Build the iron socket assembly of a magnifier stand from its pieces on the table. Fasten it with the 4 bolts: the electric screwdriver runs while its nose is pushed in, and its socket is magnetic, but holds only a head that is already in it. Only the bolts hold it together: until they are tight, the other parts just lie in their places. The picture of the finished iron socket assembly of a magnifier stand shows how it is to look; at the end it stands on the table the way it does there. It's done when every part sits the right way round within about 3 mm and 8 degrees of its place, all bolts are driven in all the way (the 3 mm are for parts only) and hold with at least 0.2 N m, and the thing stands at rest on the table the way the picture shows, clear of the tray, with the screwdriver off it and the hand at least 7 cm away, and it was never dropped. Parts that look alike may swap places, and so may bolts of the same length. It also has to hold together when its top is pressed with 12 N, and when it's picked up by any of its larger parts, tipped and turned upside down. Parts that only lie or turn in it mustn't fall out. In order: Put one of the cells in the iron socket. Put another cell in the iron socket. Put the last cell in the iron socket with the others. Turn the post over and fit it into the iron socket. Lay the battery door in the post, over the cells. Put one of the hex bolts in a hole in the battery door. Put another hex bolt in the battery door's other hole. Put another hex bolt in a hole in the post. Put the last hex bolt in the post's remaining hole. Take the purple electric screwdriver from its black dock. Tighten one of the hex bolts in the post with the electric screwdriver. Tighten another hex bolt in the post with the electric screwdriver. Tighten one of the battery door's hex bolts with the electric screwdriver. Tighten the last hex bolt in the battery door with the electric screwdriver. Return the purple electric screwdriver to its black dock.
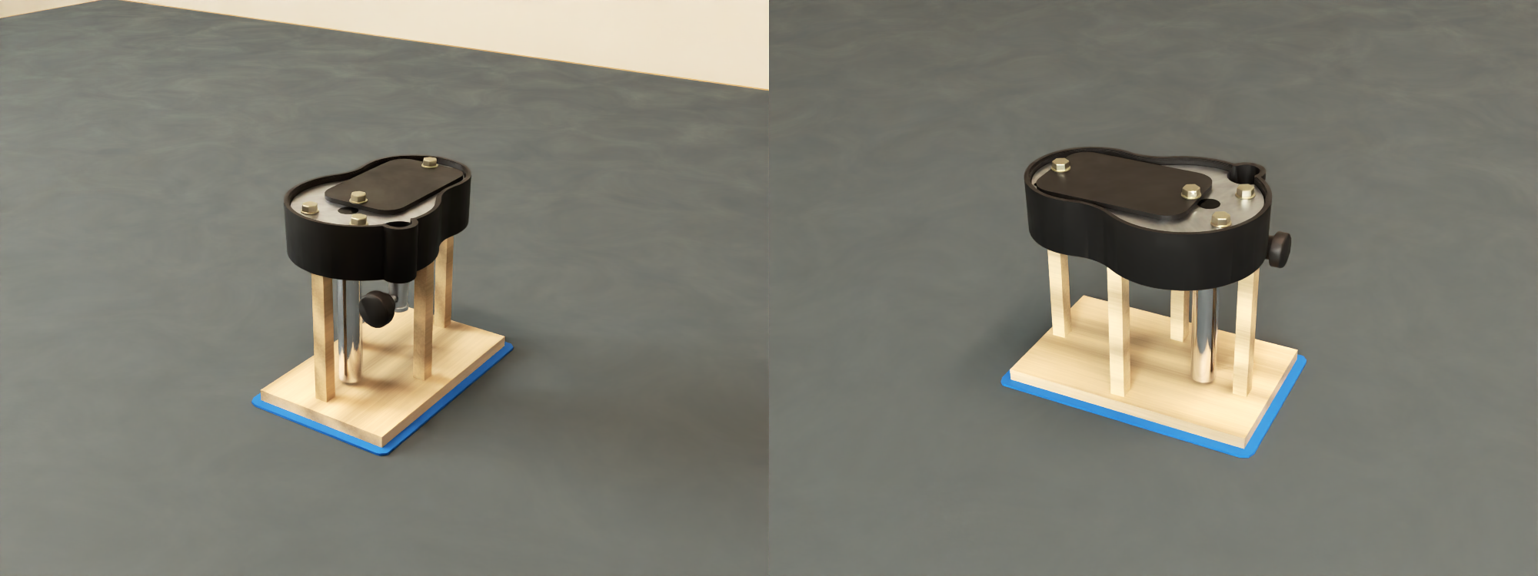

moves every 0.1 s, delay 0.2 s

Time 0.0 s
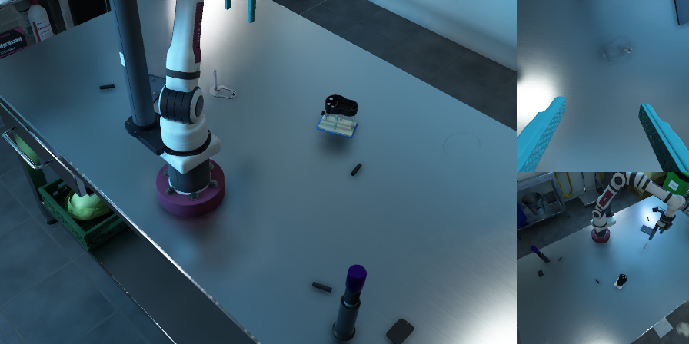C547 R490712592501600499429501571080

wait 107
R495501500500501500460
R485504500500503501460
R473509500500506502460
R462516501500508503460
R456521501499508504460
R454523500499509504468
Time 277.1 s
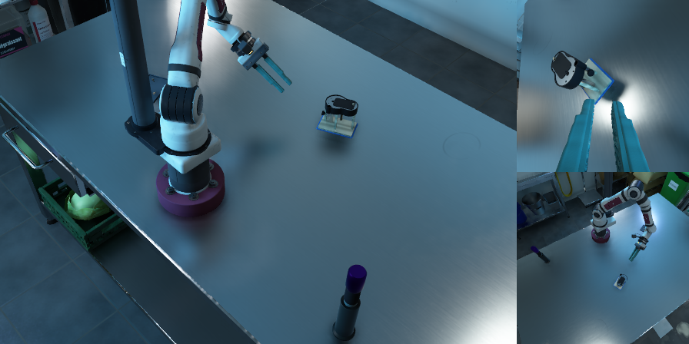C547 R521751563571563469430567475018

R449511513524523505500
R450511513522524506500
R450511514521525506500
R448511514521525507500
R447511514520526507500
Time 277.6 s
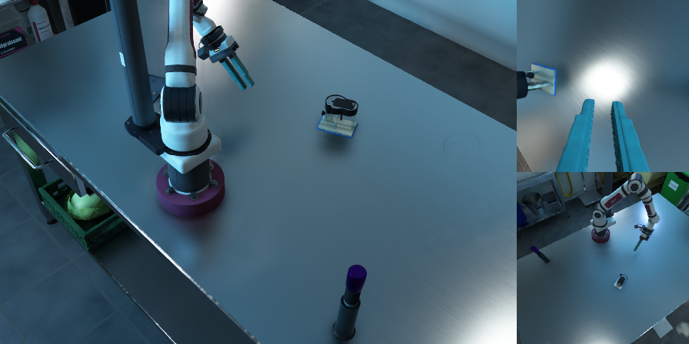C547 R494756570555580475427560533018

R447509513518527508500
R448508512517527509500
R448508511516528509500
R449508512515528510500
R448508513513529511500
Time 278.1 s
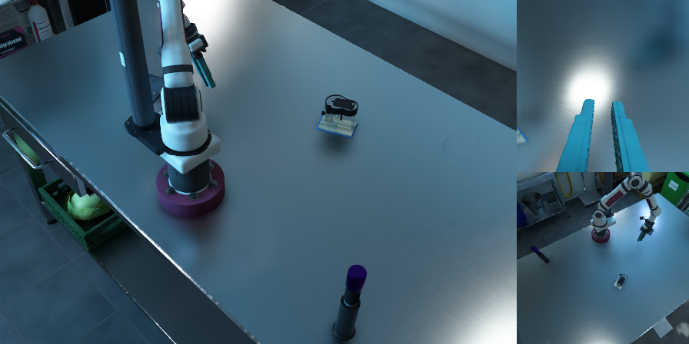C547 R467761577535592484449533580018

R448508514512529511500
R448508515511529511500
R451509514510528511500
R455511512508526511500
R465514508505520510500
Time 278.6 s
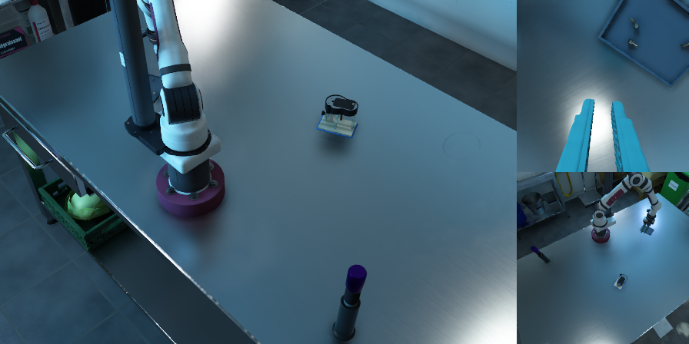C547 R443764582515598492489510599018

R481518504503510506500
R493517501501504503500
R498509500
hold
hold
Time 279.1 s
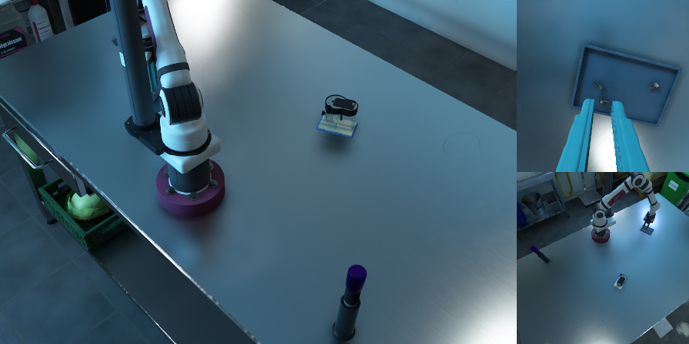C547 R426772586500600499522501598018

hold
hold
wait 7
R500502501
R501505501
R502506501
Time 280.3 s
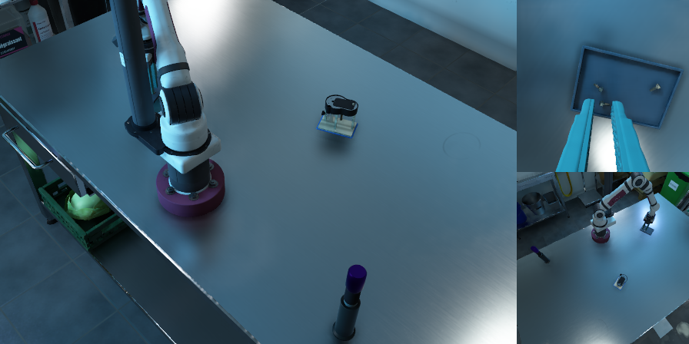C547 R426773586500600499522501597018

R502506501
R502506501
R501505501
R501504501
R501505501
